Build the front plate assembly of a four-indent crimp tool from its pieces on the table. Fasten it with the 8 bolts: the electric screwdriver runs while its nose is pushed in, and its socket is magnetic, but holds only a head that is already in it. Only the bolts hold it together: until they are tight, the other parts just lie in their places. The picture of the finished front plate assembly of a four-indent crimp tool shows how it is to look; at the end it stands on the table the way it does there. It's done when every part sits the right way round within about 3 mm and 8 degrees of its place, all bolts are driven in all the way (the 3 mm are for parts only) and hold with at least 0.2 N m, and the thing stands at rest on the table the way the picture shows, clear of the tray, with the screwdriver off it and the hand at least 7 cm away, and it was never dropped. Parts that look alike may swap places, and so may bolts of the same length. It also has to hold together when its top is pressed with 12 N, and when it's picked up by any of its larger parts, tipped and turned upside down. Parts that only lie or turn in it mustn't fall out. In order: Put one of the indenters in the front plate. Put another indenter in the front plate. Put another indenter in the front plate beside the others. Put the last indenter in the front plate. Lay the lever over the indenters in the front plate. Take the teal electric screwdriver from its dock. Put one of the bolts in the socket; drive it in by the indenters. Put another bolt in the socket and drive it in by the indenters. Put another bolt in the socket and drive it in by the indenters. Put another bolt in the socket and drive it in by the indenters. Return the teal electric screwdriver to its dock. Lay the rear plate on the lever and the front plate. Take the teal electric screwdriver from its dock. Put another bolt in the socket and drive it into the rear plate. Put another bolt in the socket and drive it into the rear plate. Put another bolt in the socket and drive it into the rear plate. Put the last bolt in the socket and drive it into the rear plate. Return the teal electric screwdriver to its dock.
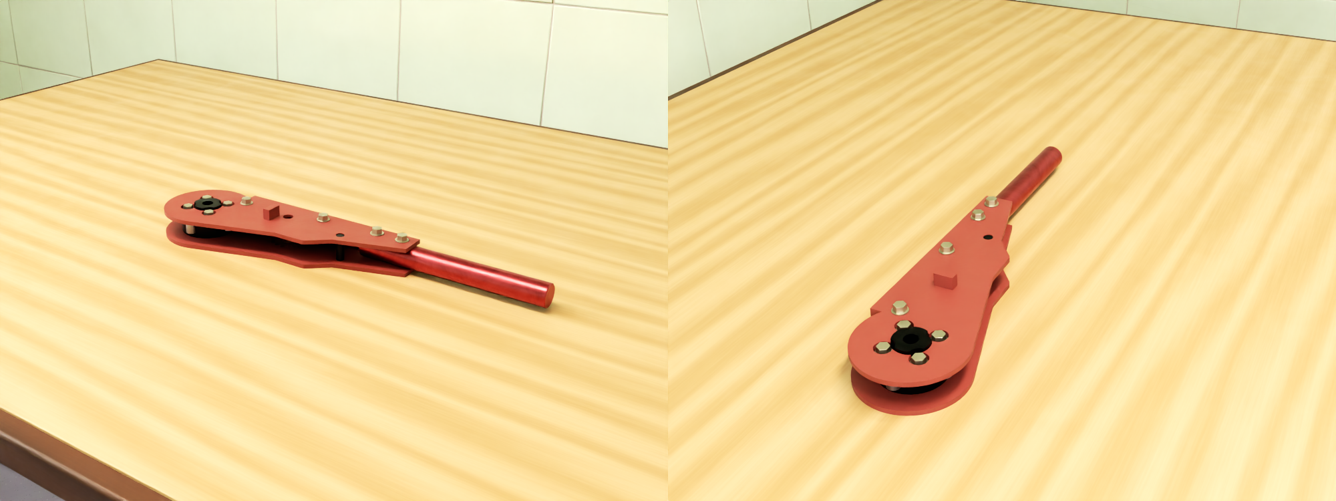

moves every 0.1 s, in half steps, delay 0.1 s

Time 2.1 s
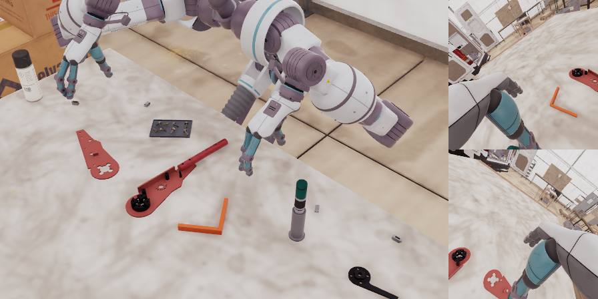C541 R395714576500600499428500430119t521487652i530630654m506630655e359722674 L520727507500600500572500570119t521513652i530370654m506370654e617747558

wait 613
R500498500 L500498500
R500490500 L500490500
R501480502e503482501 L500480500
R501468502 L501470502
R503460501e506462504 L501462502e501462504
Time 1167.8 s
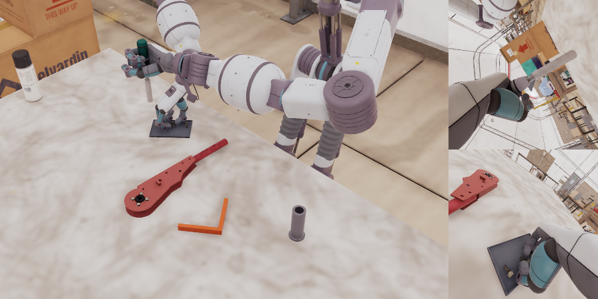C541 R446799628500600500414500450005t524540633i527576635m508554593e439688738 L420699575404501473527509404000t547424628i530450581m508450580e569680496

Li501491492
hold
Li501492492
Rt500502500i500498500
Rt500501500i500499500
Rt500503499i500497499m500500498
Rt501505498i501496498m500499496 Lm500496498
Ri501495498 Li501492493
Rt500504499m500500496
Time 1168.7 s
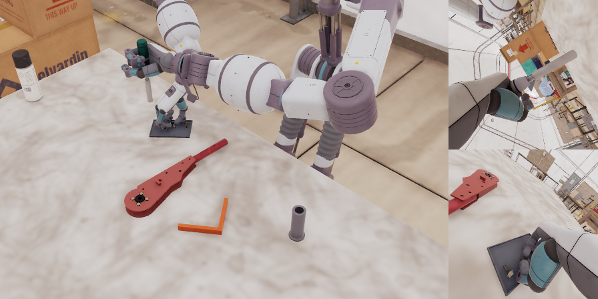C541 R446799628500600500414500450000t525544632i527573634m508553590e439688738 L420699575404501473527509404000t547424628i530450581m508450580e569680496

Rt500501500i500499500m500500496
R500502500t500503499i500498500m500500496
Ri500498500m500500496
Rt500503499i500497499m500500496
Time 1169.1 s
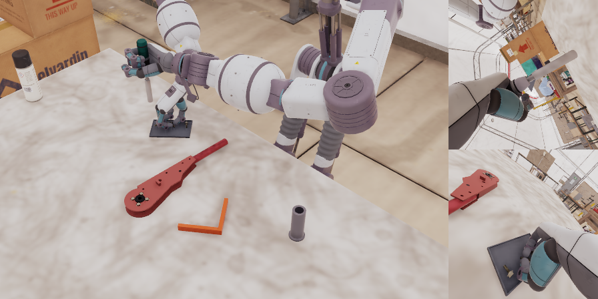C541 R446799628500600500414500450000t525547631i527570633m508553585e439688738 L420699575404501473527509404000t547424628i530450581m508450580e569680496

Ri500497500m500500496 Lm500497497
R500502500t500503500m500501497
Rm500501498
Ri500497499m500501498
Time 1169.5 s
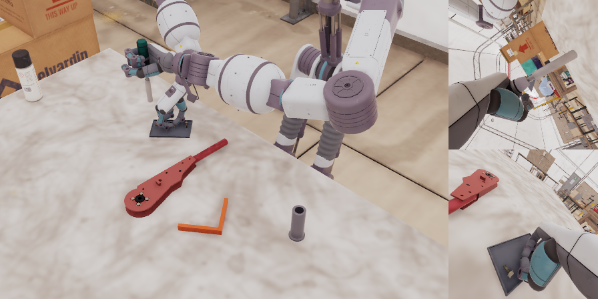C541 R446799628500600500414500450000t525548631i528568634m509554581e439688738 L420699575404501473527509404000t547424628i530450581m507450580e569680496

Rt500503499m500502498
R501502502
Rt500504499
hold
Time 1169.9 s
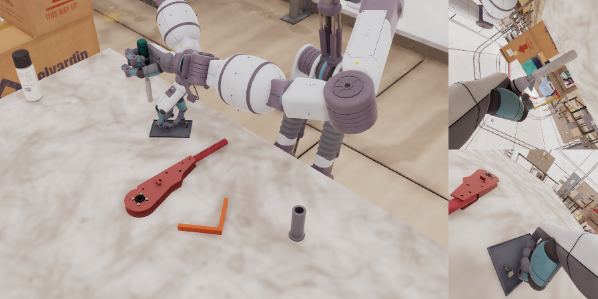C541 R446799628500600500414500450000t525548632i528568634m508556578e439688738 L420699575404501473527509404000t547424628i530450581m507450580e569680496

hold
hold
R500502500
hold
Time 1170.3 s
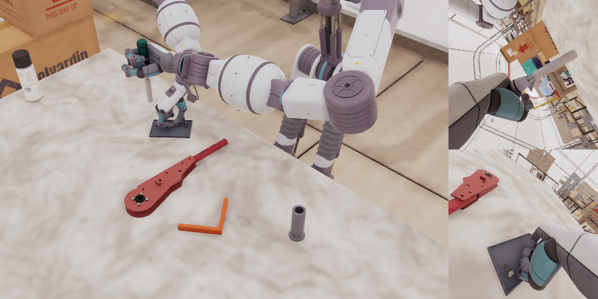C541 R446799628500600500414500450000t524549632i528568634m508556578e439688738 L420699575404501473527509404000t547424628i530450581m507450580e569680496

hold
Re564566551
Li502492493
Rt501504498i501496498
